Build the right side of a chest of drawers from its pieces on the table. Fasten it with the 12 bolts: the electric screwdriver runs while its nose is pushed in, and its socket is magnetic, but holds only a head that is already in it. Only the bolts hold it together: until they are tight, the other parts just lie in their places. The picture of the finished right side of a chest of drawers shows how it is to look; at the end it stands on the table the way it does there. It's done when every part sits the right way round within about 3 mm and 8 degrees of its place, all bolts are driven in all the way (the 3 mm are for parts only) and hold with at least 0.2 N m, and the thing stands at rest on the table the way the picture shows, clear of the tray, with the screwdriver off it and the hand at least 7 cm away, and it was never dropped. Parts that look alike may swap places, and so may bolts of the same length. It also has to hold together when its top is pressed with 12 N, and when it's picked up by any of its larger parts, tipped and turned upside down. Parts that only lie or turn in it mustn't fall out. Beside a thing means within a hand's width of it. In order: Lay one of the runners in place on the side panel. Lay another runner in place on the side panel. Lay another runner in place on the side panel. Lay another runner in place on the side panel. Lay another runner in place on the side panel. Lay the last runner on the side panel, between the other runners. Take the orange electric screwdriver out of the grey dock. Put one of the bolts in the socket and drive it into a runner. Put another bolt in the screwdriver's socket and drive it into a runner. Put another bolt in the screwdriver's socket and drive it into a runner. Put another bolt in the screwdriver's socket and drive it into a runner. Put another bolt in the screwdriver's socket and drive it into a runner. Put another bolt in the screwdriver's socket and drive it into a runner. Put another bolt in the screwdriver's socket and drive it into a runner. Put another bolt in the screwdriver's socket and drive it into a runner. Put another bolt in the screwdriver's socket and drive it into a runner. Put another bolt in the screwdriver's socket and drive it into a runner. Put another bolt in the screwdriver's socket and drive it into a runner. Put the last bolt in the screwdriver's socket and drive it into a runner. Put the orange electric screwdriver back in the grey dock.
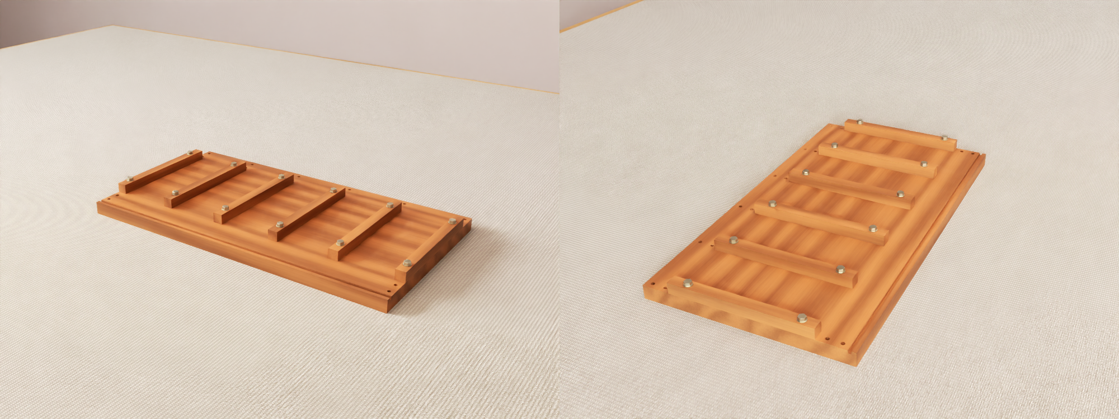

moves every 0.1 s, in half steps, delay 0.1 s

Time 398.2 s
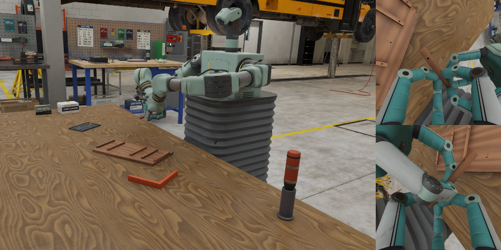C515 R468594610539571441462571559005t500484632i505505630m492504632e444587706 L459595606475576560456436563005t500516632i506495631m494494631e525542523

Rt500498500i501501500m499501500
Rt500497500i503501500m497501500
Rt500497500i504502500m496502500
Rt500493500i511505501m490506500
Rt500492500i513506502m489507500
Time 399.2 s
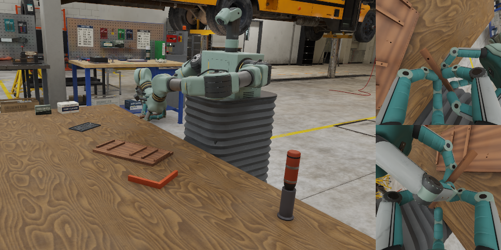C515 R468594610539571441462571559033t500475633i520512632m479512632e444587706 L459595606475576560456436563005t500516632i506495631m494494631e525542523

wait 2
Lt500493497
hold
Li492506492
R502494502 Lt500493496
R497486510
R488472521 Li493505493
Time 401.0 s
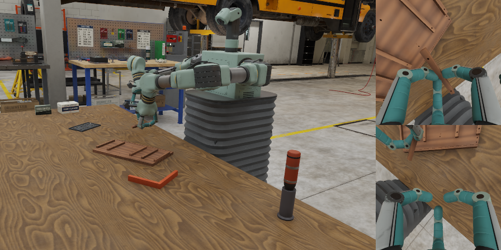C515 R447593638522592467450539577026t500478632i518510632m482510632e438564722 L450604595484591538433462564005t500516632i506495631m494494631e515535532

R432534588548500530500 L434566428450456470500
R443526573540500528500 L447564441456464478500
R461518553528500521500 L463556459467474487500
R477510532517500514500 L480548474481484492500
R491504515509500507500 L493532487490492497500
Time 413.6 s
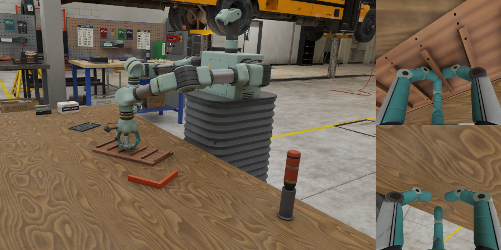C515 R431601657500600500445500584029t500477633i519511633m481511633e437554726 L436626579501600508410497544005t500516632i506495631m494494631e498541553

hold
hold
Lt500494498
hold
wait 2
Lt500494497
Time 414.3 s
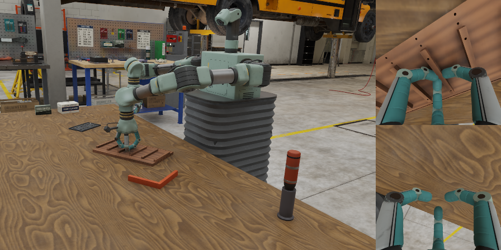C515 R431601657500600500445500584029t500477633i519511633m481511633e437554726 L436626579501600508410497544005t500516632i506495631m494494631e498541553

hold
hold
Lt500494498
hold
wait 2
Lt500494497
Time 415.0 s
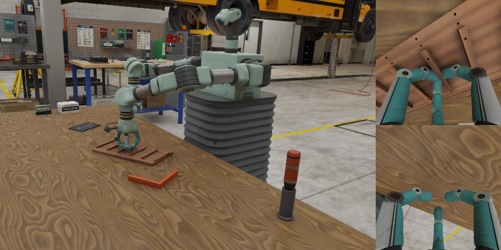C515 R431601657500600500445500584029t500477633i519511633m481511633e437554726 L436626579501600508410497544005t500516632i506495631m494494631e498541553

hold
hold
Lt500494498
hold
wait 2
Lt500494497
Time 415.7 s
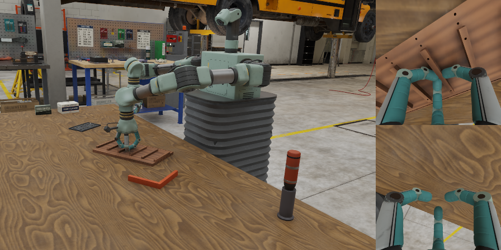C515 R431601657500600500445500584029t500477633i519511633m481511633e437554726 L436626579501600508410497544005t500516632i506495631m494494631e498541553

hold
hold
Lt500494498
hold
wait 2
Lt500494497
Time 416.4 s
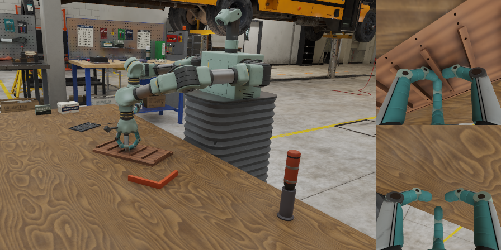C515 R431601657500600500445500584029t500477633i519511633m481511633e437554726 L436626579501600508410497544005t500516632i506495631m494494631e498541553

hold
hold
Lt500495498
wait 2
L504498500
Li491506492
hold
L506500503t500494497i492506493
hold
Lt500495498
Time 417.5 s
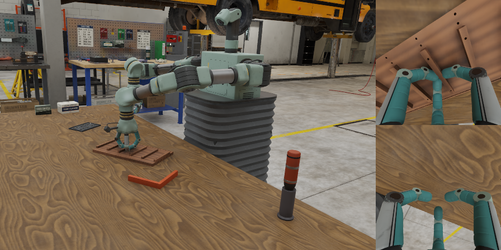C515 R431601657500600500445500584029t500477633i519511633m481511633e437554726 L436626579501600508410497544005t500516632i506495631m494494631e498541553

hold
hold
hold
Li491506492
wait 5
Lt500495499
hold
hold
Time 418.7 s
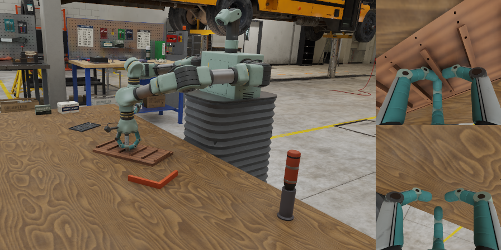C515 R431601657500600500445500584029t500477633i519511633m481511633e437554726 L437626579501600508410497544005t500516632i506495631m494494631e499541553

L502500500
Lt500494497i492505493
hold
Lt500495498i492506492
hold
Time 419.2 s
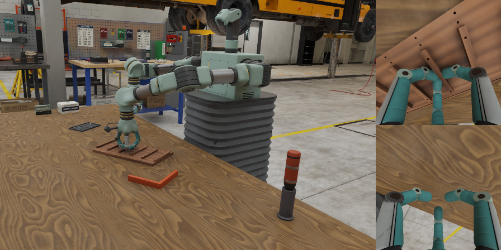C515 R431601657500600500445500584029t500477633i519511633m481511633e437554726 L437626579501600508410497544005t500515632i506495631m494494631e498541553

Lt500495499
hold
hold
hold
hold
Li491506492
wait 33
Li491506491
hold
hold
hold
hold
hold
hold
hold
hold
hold
hold
hold
hold
hold
hold
hold
hold
hold
hold
L502500498500498500500
L502502498
hold
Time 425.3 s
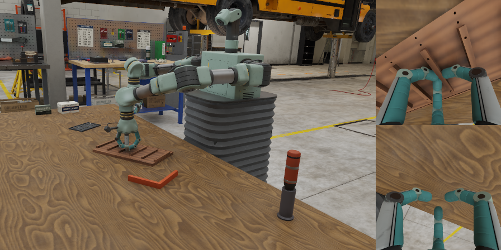C515 R431601657500600500445500584029t500477633i519511633m481511633e437554726 L437626579501600508410497544005t500515632i506495631m494494631e498541553

hold
Lt500496499
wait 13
Li490506490
hold
hold
hold
hold
hold
hold
hold
hold
hold
hold
Li490507490
hold
hold
hold
hold
hold
hold
hold
hold
hold
hold
hold
hold
Li490507489
hold
hold
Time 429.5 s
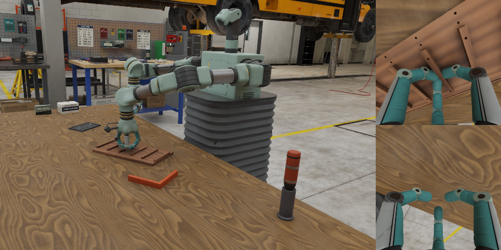C515 R431601657500600500445500584029t500477633i519511633m481511633e437554726 L437626579501600508410497543005t500515632i506495631m494494630e498541553

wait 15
Li489507489
hold
hold
hold
hold
hold
hold
hold
hold
hold
hold
hold
hold
hold
hold
Li489507488
hold
hold
L502502496
Lt500495499i492506493
hold
Lt500494498i493505494
Lt500495498i492506492
hold
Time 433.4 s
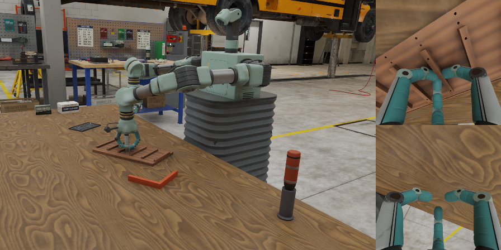C515 R431601657500600500445500584029t500477633i519511633m481511633e437554726 L436626579501600508410497543005t500515632i506495631m494494630e498541553

Lt500495499
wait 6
Li491506492
hold
Lt500496499i493505494m505505496
Lt500498500i497502498m502502499
Lt500501500i501500500m499500500
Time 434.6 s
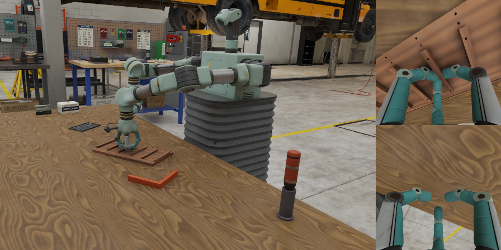C515 R431601657500600500445500584029t500477633i519511633m481511633e437554726 L436626579501600508410497543005t500516632i506495631m494494630e498541553

Lt500502500i502499500m498499500
Lt500504500i503499500m497499500
Lt500505500i504498500m496498500
Lt500506501i510495501m492496501
Lt500506502i512494503m492497502
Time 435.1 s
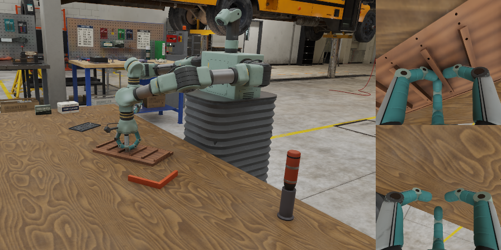C515 R431601657500600500445500584029t500477633i519511633m481511633e437554726 L436626579501600508410497543010t500519631i508494630m492493630e498541553

Lt500505502i512495503
Lt500505502i511496503
Li509496504m498500501
Lt500499502i505498504
Lt500495500i499500501m502502499
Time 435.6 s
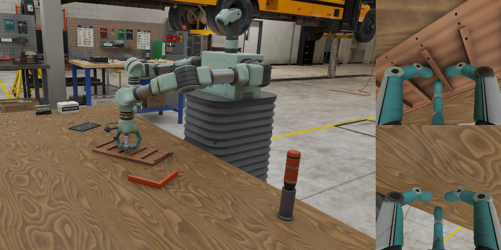C515 R431601657500600500445500584029t500477633i519511633m481511633e437554726 L436626579501600508410497543028t500525632i519490631m484490632e498541553

Lt500492498i494503498m507504496
Lt500490495i490506495m510506493
hold
Lt500496499i496503499m504503498
L504494500t500499501i501499502m500501501
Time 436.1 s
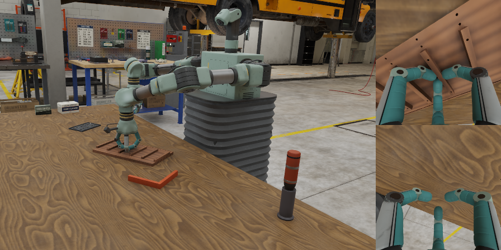C515 R431601657500600500445500584029t500477633i519511633m481511633e437554726 L436626579501600508410497543010t500516629i510494627m491493628e498541553

L504490500t500503503i507497505m494499505
L504482500
L504472500
L504470500i502499501m496498501
L502474500t500502500i501499500m496497500
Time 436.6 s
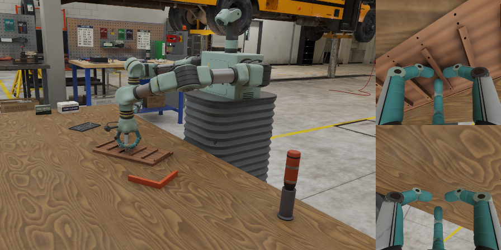C515 R431601657500600500445500584029t500477633i519511633m481511633e437554726 L437624579501600508410497543020t500519632i517491632m486492632e499540552

Li501499500m497498500
Lt500501500
hold
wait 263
Le500514502
Re498502498 Le502528496
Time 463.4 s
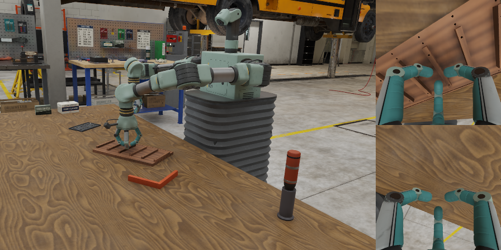C515 R431601657500600500445500584029t500477633i519511633m481511633e437554726 L436622579501600508410497543024t500520632i518490632m483490633e499538552

Le505542492
Le507548491
Le506554495
Le506556497
Le506548501
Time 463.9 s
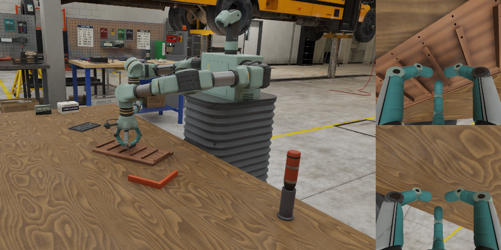C515 R431601657500600500445500584029t500477633i519511633m481511633e437554726 L436622579501600508410497543024t500520632i518490632m483490633e500545550

L504498498
hold
hold
hold
hold
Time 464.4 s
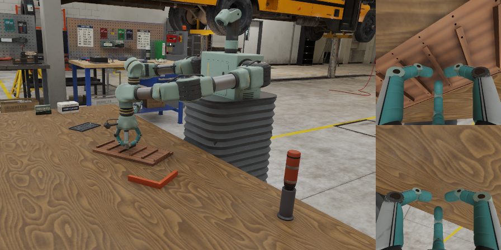C515 R431601657500600500445500584029t500477633i519511633m481511633e437554726 L436622579501600508410497543024t500520632i518490632m483490633e501550549

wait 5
Lt500502500i501499500m498499500
L504494500
L504490500
L504470498
L502448498
L502412498
L502384500
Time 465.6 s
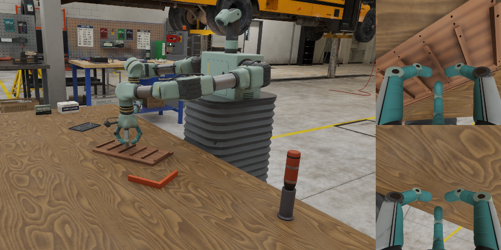C515 R431601657500600500445500584029t500477633i519511633m481511633e437554726 L437619579501600508410497543028t500522632i519489632m481489633e501548549

L504362500
L504354500
L504352498
L506354497
L515364489
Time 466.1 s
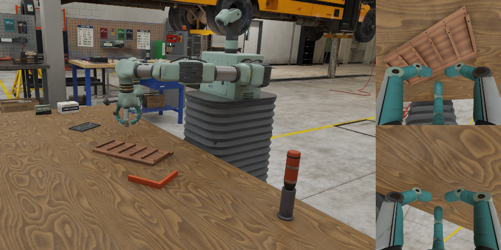C515 R431601657500600500445500584029t500477633i519511633m481511633e437554726 L436594579501600508410497543028t500522632i519489632m481489633e502532548

L530378479
L554404457498500500500
L576432436e560462435
L593454418496500500500
L604468407
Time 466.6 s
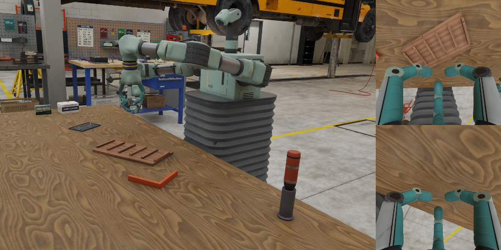C515 R431601657500600500445500584029t500477633i519511633m481511633e437554726 L443572573501600507410498543028t500522632i519489632m481489633e508517543

L611474401496502500500
L613478401
L613478401496502500500
L613478401
L613478399496500500500
